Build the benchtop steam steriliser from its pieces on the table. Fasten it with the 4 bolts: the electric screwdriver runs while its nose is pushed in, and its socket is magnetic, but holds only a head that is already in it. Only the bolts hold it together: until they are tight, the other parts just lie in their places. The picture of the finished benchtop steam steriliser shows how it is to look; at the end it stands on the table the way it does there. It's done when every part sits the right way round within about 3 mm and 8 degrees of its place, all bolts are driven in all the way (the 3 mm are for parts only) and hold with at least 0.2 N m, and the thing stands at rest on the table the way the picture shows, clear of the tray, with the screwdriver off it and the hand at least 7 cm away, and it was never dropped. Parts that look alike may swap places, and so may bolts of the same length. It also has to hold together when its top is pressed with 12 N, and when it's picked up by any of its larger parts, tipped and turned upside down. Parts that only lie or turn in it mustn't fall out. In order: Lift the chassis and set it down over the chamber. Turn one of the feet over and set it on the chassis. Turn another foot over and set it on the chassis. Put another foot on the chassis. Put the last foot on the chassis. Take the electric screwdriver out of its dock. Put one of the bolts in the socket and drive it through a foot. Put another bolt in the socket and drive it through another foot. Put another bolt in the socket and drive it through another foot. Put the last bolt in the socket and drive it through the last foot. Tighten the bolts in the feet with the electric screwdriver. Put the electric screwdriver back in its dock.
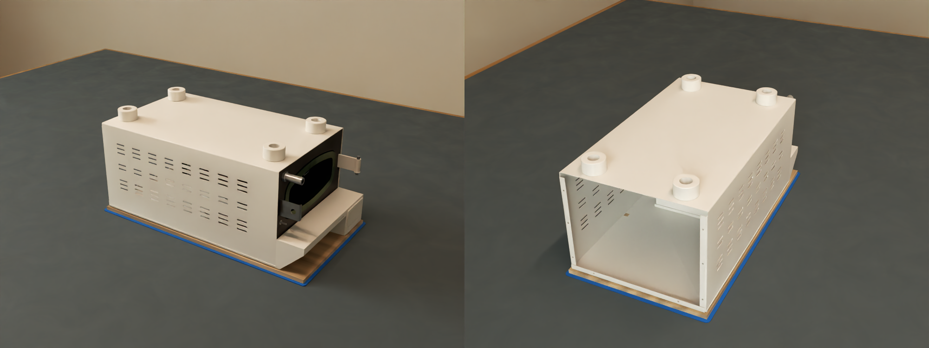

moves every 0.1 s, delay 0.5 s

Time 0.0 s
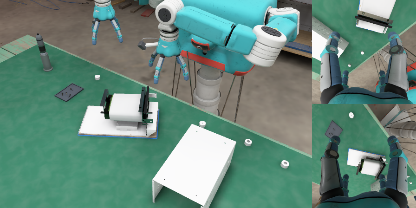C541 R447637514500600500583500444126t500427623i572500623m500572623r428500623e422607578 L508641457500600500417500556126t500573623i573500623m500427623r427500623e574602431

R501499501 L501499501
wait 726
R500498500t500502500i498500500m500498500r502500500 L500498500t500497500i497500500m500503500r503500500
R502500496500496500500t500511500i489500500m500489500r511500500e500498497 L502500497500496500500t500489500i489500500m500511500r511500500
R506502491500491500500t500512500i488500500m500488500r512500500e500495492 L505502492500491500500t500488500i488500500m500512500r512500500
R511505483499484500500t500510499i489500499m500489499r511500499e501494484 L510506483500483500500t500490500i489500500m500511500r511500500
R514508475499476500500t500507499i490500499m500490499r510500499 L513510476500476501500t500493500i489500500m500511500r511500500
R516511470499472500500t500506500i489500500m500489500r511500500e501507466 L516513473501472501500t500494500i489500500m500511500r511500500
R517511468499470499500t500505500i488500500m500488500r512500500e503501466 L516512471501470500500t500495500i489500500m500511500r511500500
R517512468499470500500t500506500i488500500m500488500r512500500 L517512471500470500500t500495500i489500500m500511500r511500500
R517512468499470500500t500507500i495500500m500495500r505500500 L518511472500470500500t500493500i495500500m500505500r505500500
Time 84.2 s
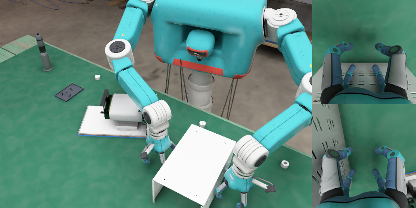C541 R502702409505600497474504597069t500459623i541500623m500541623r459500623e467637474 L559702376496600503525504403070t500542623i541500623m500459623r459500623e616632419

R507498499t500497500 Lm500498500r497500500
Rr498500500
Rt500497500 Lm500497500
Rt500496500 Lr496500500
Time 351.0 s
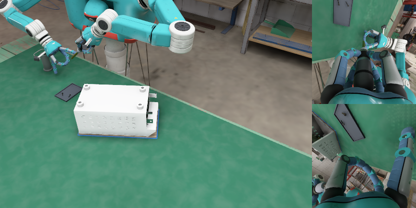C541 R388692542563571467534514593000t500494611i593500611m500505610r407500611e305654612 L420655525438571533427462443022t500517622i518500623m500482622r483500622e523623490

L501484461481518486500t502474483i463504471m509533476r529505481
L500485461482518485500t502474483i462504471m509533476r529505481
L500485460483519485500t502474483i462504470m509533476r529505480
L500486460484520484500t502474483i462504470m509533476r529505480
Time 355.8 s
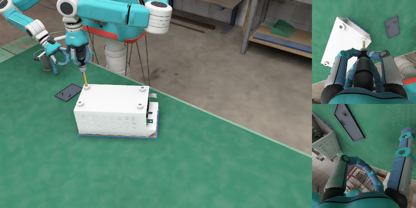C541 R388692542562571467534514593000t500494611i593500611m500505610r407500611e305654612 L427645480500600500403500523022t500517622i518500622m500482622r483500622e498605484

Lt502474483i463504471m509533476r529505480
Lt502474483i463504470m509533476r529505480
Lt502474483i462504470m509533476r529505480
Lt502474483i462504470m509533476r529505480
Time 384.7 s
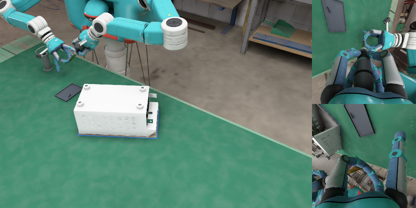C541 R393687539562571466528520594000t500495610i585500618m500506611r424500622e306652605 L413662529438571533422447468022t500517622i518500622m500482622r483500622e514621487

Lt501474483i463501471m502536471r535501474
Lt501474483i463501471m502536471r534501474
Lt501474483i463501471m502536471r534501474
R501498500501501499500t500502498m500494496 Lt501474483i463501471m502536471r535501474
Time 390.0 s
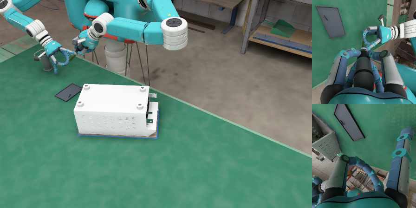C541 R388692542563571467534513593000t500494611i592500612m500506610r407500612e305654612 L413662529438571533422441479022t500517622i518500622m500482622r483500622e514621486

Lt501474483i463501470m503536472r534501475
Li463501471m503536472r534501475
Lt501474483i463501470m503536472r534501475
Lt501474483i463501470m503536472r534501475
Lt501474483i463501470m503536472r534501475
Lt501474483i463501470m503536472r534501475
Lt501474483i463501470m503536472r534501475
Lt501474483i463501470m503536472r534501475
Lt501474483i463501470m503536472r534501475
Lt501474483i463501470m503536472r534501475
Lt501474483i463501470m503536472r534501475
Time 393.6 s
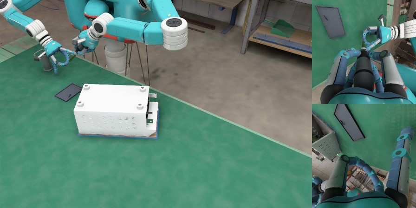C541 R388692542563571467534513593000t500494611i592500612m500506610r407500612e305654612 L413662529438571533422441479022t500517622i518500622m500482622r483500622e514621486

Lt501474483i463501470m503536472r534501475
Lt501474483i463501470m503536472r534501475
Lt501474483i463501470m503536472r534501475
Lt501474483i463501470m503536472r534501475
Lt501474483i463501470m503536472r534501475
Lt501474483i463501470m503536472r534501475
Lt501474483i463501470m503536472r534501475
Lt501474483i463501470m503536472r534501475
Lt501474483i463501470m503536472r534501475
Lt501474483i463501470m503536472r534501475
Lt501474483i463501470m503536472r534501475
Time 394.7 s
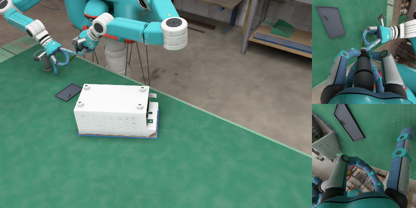C541 R388692542563571467534513593000t500494611i592500612m500506610r407500612e305654612 L413662529438571533422441479022t500517622i518500622m500482622r483500622e514621486

Lt501474483i463501470m503536472r534501475
Lt501474483i463501470m503536472r534501475
Lt501474483i463501470m503536472r534501475
Lt501474483i463501470m503536472r534501475
Lt501474483i463501470m503536472r534501475
Lt501474483i463501470m503536472r534501475
Lt501474483i463501470m503536472r534501475
Lt501474483i463501470m503536472r534501475
Lt501474483i463501470m503536472r534501475
Lt501474483i463501470m503536472r534501475
Lt501474483i463501470m503536472r534501475
Lt501474483i463501470m503536472r534501475
Lt501474483i463501470m503536472r534502475
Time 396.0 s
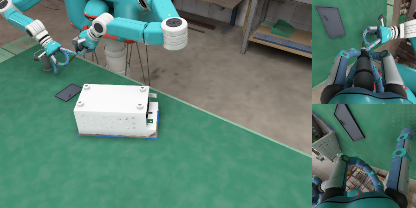C541 R388692542563571467534513593000t500494611i592500612m500506610r407500612e305654612 L413662529438571533422441479022t500517622i518500622m500482622r483500622e514621486

Lt501474483i463501470m503536472r534502475
Lt501474483i463501470m503536472r534502475
Lt501474483i463501470m503536472r534502475
Lt501474483i463501470m503536472r534502475
Lt501474483i463501470m503536472r534502475
Lt501474483i463501470m503536472r534502475
Lt501474483i463501470m503536472r534502475
Lt501474483i463501470m503536472r534502475
Lt501474483i463501470m503536472r534502475
Lt501474483i463501470m503536472r534502475
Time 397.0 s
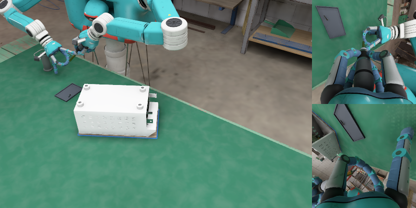C541 R388692542563571467534513593000t500494611i592500612m500506610r407500612e305654612 L413662529438571533422441479022t500517622i518500622m500482622r483500622e514621486

Lt501474483i463501470m503536472r534502475
Lt501474483i463501470m503536472r534502475
Li463501470m503536473r534502476
Lt501474484i463501470m503536473r534502476
Lt501474483i463501469m503536472r534502475
Lt501474483i462501469m503536472r534502475
Lt501474483i463501470m503536473r534502475
Lt501474483i463501470m503536473r534502475
Lt501474483i463501470m503536473r534502475
Lt501474483i463501470m503536473r534502475
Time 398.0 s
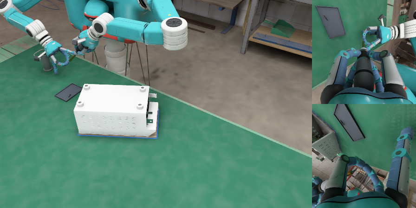C541 R388692542563571467534513593000t500494611i592500612m500506610r407500612e305654612 L413662529438571533422441479022t500517623i518500622m500482622r483500622e514621486

Lt501474483i463501470m503536473r534502475
Lt501474483i463501470m503536473r534502475
Lt501474483i463501470m503536473r534502475
Lt501474483i463502470m503536473r534502475
Lt501474483i463502470m503536473r534502475
Lt501474483i463502470m503536473r534502475
Lt501474483i463502470m503536473r534502475
Lt501474483i463502470m503536473r534502475
Lt501474483i463502470m503536473r534502475
Lt501474483i463502470m503536473r534502475
Lt501474483i463502470m503536473r534502475
R500498501t500502499m500498499 Lt501474483i463502470m503536473r534502475
R498495502t500507495i501500499m500490493r499500499 L504494499t501474483i463502470m503536473r534502475
R495491504t500512490i499500501m500482484r501500501 L508489497t501474483i463502470m503536473r534502475
R490486506t500515485i497500503m500478477r504500503 L514482493t501474483i463502470m503536473r534502475
R487483507499499501500t500515486m500479478 L519477491t501474483i463502470m503536473r534502475
R490486502498495505500t500510491i499500500m500484485r501500500e493482498 L521475489t501474483i463502470m503536473r534502475
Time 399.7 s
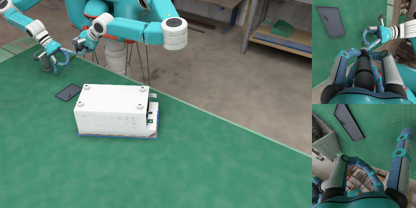C541 R388692542563571467534513593000t500494611i592500612m500506610r407500612e305654612 L413662529438571533422441479022t500517623i518500622m500482622r483500622e514621486

R496491494496490510500t500501497i504500496m500495495r495500496 L520475486499500499500t501474483i463502470m503536473r534502475
R502498484493484515500t500494501i507500494m500504501r493500494 L515478479497501497500t501474483i463502470m503536473r534502475
R508504478491480518500t500494502m500506502r494500495 L510482472495503495500t501474483i463502470m503536473r534502475
R510506475492477520500r496500497 L504486466493504492500t501474483i463502470m503536473r534502475
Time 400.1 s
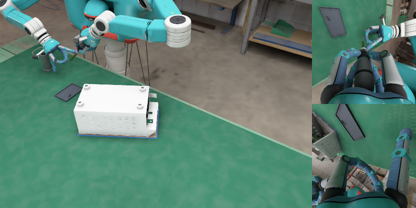C541 R385688544562571467534514593000t500497609i590500614m500504609r410500614e302649615 L417657527438571533422441479022t500517623i518500622m500482622r483500622e521616489

R511507475493476520500 L502488462491504490500t501474483i463502470m503536473r534502475
R510507475493476519500i501500499 L500488461490505490500t501474483i463502470m503536473r534502475
R510507476494475519500 L500489460491505490500t501474483i463502470m503536473r534502475
R511507475496474518500 L500489460491505490500t501474483i463502470m503536473r534502475
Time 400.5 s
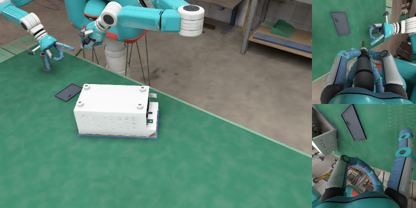C541 R384687539555578471513526596000t500493610i593500611m500505609r407500611e303645603 L425648519440574532420443481022t500517623i518500622m500482622r483500622e528609492

R511507475497473517500 L500490460491505490500t501474483i463502470m503536473r534502475
R511507475498473516500 L500490460491505489500t501474483i463502470m503536473r534502475e477488495
R511507475500473516500 L500491461491505489500t501474483i463502470m503536473r534502475
R511507475501472515500 L500491461491505489500t501474483i463502470m503536473r534502475
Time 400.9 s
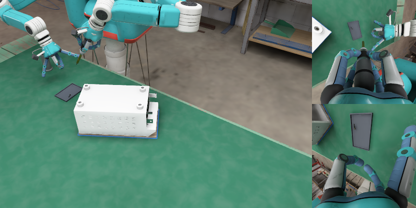C541 R388691528539590480470533589006t500491611i596500609m500510611r404500609e312640583 L426644502454585525412454494022t500517623i518500622m500482622r483500622e521606489

R512507476502472514500 L500491461492505489500t501474483i463502469m503535473r534502475
R510509478502475512500 L499492460492505489500t501474483i462502469m503535473r534502475
R508509482503479510500 L499493460492505490500t501474483i463502470m503535473r534502475
R505508489502486507500 L500495465493505490500t501474483i463502470m503535473r534502475
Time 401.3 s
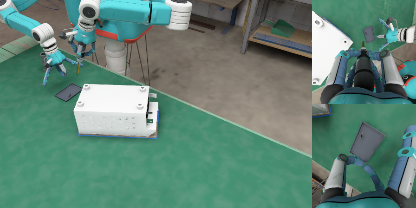C541 R392695517522597490430523568006t500491611i596500608m500510611r405500609e327635567 L426641484470594517405468507022t500517623i518500622m500482622r483500622e511601487

R503506495500493503500 L500498471494504491500t501474483i463502470m503535473r534502475
R501503498500497501500 L500501482496503495500t501474483i462502469m503535473r534502475
L500503492498502498500t501474483i463502469m503535473r534502475
L501501498t501474483i463502470m503535473r534502475
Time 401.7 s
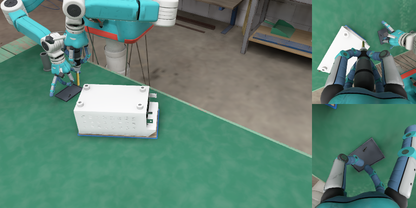C541 R396700507504600499407505535006t500491611i596500608m500510611r405500609e344632556 L426639465487599507402486517022t500517623i518500622m500482622r483500622e499598486

Lt501474483i463502470m503535473r534502475
Lt501474483i463502470m503535473r534502475
Lt501474483i462502469m503535473r534502475
Lt501474483i462502469m503535473r534502475
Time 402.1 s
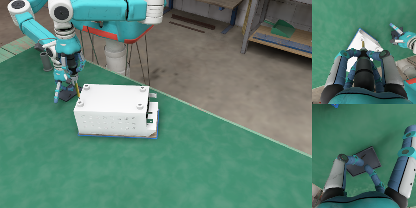C541 R397702505500600501403500525006t500491611i596500608m500510611r405500609e348633555 L426639454497600501403497523022t500517623i518500622m500482622r483500622e492598486

Lt501474483i463502470m503535473r534502475
Lt501474483i463502470m503535473r534502475
Lt501474483i463502470m503535473r534502475
Lt501474483i463502469m503535473r534502475
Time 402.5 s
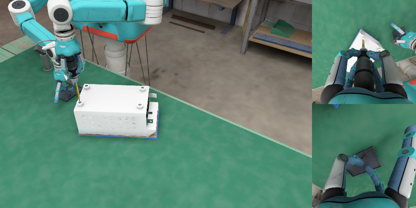C541 R397702505500600501403500525006t500491611i596500608m500510611r405500609e348633555 L426640454498600501403497523022t500517623i518500622m500482622r483500622e492598486

Lt501474483i462502469m503535473r534502475
Lt501474483i463502470m503535473r534502475
Lt501474483i463502470m503535473r534502475
Lt501474483i463502470m503535473r534502475
Li463502469m503535473r534502475
Li463502469m503535473r534502475
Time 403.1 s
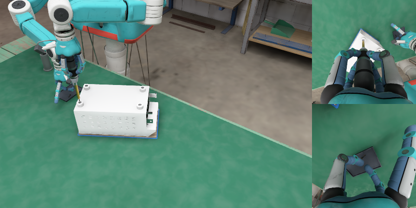C541 R397702505500600501403500525006t500491611i596500608m500510611r405500609e348633555 L426640454497600501403497523022t500517623i518500622m500482622r483500622e492598486

Lt501474483i463502470m503535473r534502475
Li463502470m503535473r534502475
Li463502470m503535473r534502475
Lt501474483i463502470m503535474r534502475
Lt501474483i463502470m503535474r534502475
Li463502470m503535473r534502475
Li463502470m503535473r534502475
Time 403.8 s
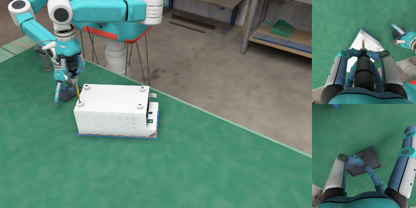C541 R397702505500600501403500525006t500491611i596500608m500510611r405500609e348633555 L426640454497600501403497523022t500517623i518500622m500482622r483500622e492598486

L500499501t501474483i463502470m503535474r534502475
L500500501t501474483i463502470m503535474r534502475
L501501501t501474482i463502470m503535473r534502475
L501502501t501474482i463502470m503535473r534502475
L501503501t501474483i463502470m503535474r534502475
L500504501t501474483i463502470m503535474r534502475
L500503501t501474483i463502470m503535474r534502475
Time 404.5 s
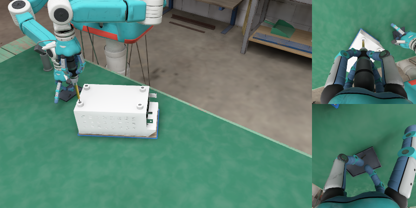C541 R397702505500600501403500525006t500491611i596500608m500510611r405500609e348633555 L426640454497600501403497523022t500517623i518500622m500482622r483500622e492598486

L500501502t501474483i463502470m503535474r534502475
L500500502t501474483i463502470m503535474r534502475
L501500501t501474483i463502470m503535474r534502475
Li463502470m503535473r534502475
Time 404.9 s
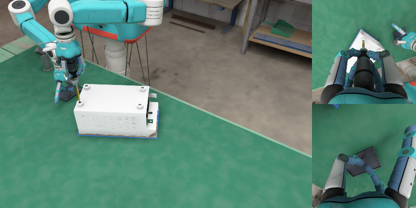C541 R397702505500600501403500525006t500491611i596500608m500510611r405500609e348633555 L426642454497600501403497523022t500517622i518500622m500482622r483500622e492599485

R500499501 L501501501t501474483i463502471m503535474r534502475
L501502501t501474483i463502471m503535474r534502475
L500498501t501474483i463502471m503535474r534502475
L500497500t501474483i463502471m503535474r534502475
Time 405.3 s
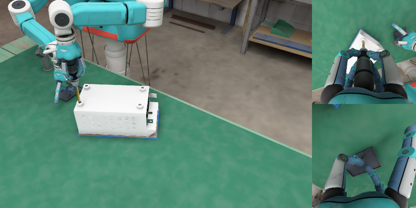C541 R397702505500600501403500525006t500491611i596500608m500510611r405500609e348633555 L426643454497600501403497523022t500517622i518500622m500482622r483500622e492600485

Lt501474483i463502470m503535474r534502475
Lt501474483i463502470m503535474r534502475
R501498501 L501497502t501474483i463502470m503535474r534502475
Lt501474483i463502470m503535474r534502475
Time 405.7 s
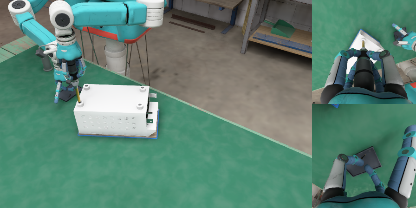C541 R397702505500600500403500525006t500491611i596500608m500510611r405500609e348633555 L426643454497600500403497523022t500517622i518500622m500482622r483500622e492600485

Lt501474483i463502470m503535474r534502475
Lt501474483i463502470m503535474r534502475
Lt501474483i463502470m503535474r534502475
Lt501474483i463502470m503535474r534502475
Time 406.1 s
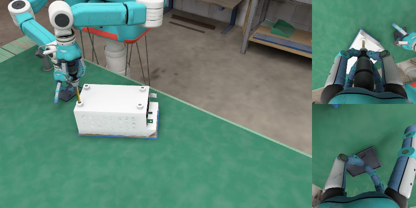C541 R397702505500600501403500525006t500491611i596500608m500510611r405500609e348633555 L426643454498600501403497523022t500517622i518500622m500482622r483500622e492600485

Lt501474483i463502470m503535474r534502475
Lt501474483i463502470m503535474r534502475
Lt501474483i463502470m503535474r534502475
Lt501474483i463502470m503535474r534502475
Lt501474483i463502470m503535474r534502475
